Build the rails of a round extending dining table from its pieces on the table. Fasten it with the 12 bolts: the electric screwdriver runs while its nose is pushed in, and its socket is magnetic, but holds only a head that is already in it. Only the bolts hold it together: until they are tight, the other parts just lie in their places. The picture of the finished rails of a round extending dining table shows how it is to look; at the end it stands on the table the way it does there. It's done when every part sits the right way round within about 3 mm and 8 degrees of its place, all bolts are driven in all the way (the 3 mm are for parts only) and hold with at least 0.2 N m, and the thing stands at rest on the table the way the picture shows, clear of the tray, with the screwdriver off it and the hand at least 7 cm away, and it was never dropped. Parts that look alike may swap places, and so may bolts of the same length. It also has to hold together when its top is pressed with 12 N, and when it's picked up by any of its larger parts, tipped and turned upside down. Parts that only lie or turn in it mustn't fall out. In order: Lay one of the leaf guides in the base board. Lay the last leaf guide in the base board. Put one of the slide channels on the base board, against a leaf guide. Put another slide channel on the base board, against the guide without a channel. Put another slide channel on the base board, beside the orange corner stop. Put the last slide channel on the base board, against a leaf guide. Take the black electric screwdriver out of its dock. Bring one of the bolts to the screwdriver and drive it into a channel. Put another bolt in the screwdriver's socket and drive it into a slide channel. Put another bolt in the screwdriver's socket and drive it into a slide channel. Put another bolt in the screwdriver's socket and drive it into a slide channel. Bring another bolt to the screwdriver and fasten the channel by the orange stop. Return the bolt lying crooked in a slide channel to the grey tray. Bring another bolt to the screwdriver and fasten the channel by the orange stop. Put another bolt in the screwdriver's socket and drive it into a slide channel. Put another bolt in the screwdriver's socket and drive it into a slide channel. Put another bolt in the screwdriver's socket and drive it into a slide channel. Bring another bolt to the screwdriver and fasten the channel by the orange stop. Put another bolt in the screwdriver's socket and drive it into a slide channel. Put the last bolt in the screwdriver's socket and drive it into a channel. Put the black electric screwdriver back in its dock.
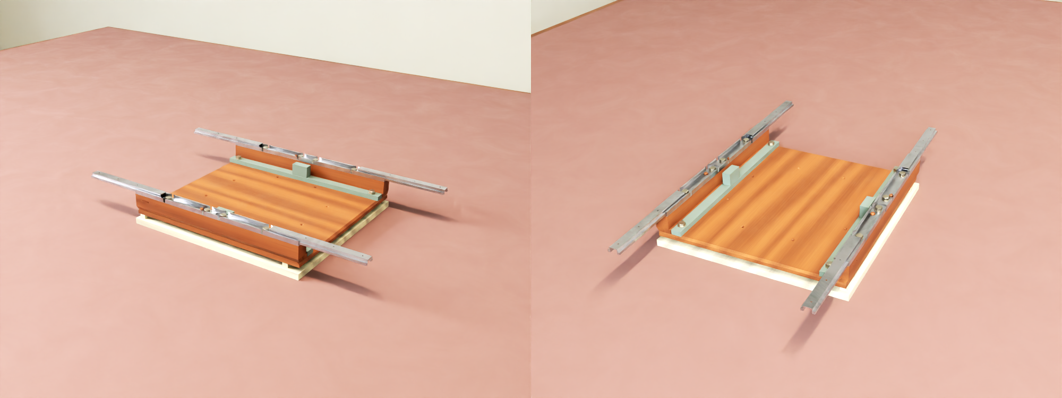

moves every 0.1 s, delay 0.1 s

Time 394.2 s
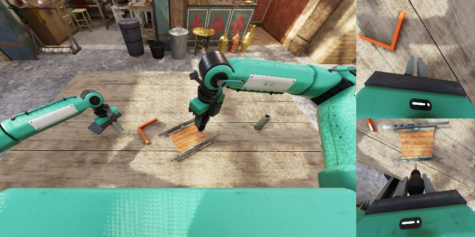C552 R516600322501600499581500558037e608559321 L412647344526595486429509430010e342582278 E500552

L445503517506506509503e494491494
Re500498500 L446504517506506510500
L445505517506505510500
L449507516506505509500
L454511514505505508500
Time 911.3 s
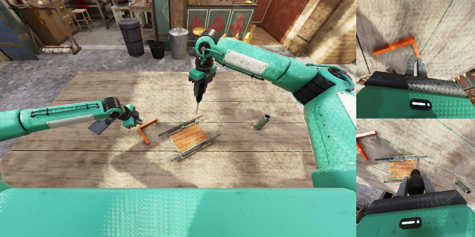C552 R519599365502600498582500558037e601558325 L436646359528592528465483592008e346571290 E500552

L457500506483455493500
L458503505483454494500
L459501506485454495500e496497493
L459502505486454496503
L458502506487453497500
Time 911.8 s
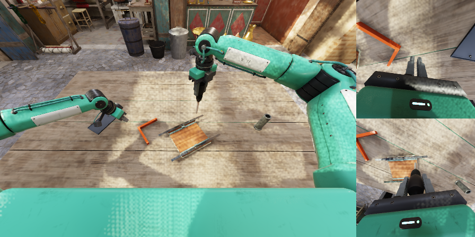C552 R519600365502600498582500558037e601559325 L413649362520596519408512536008e343571284 E500552

L456502508487452498504
L456501508488452498500e500498501
L458501507489453499500
L458500506490452500500
L458500506491452501500
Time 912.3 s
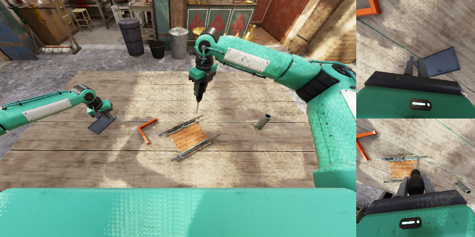C552 R519600365502600498582500558037e601559325 L392650366511599510411515457012e342570282 E500552

L457500506492451502500e503498505
Re499503501 L458502507493452503503
L461505507494455504500e505501509
L467511504495463503500
L481513502498478502500
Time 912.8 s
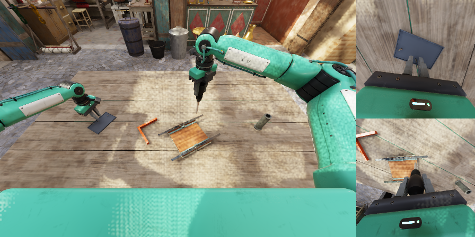C552 R519600365502600498582500558037e601559325 L370651370503600501476502403015e343570284 E500552

L492517498499491502500
L499508499500498501500
hold
hold
hold
hold
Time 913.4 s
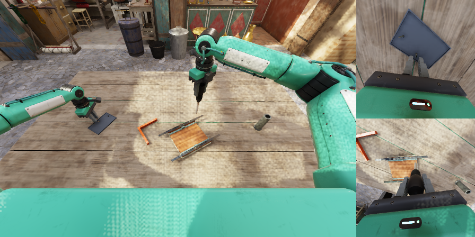C552 R519600365502600498582500558037e601559325 L364658371501600499496499400015e344572285 E500552

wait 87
L500499499500500500497
L503502499501500501507
L508508498
L509511498501501501500
L506510498
L503507499
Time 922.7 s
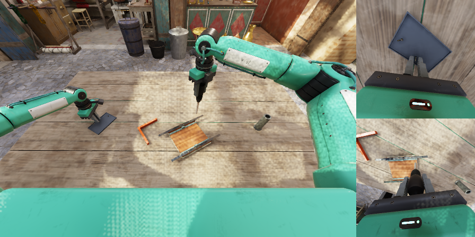C552 R519600365502600498582500558037e601559325 L367661371500600500495500400012e344574286 E500552

L502504499
hold
hold
L500499499500500500488
hold
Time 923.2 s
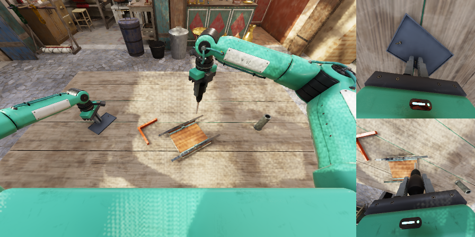C552 R519600365502600498582500558037e601559325 L367663371500600500495500400012e345575286 E500552

hold
hold
L502499499
L506498499
L510498499
L510498499
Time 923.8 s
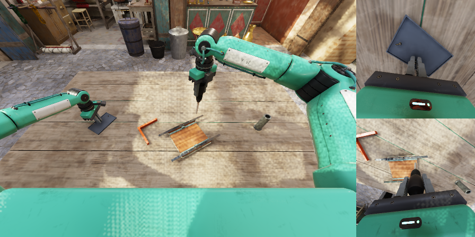C552 R519601365502600498582500558037e601559325 L369663371500600500495500400006e345575286 E500552

L509498499
L506498499
L503498499500500500514
L501498499500500500504
L500498499
